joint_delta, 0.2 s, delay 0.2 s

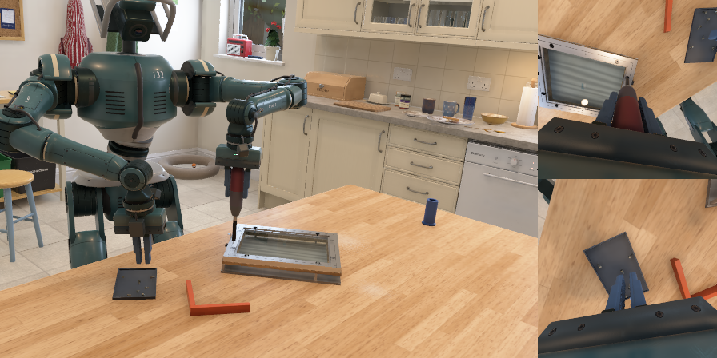R joints 78 24 -98 81 -95 73 -95, 497 -83 70, -3 9 -100, 46 88 7, 10. L joints 96 40 -99 100 94 -84 26, 467 168 202, 0 0 -100, -55 -84 0, 35. Torso joints 400. Base. Camera 1623 -395 614, -84 47 -28, 47 88 7

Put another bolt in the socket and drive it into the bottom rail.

R503483475478472505379501 L501500501500501498500466 B500500500
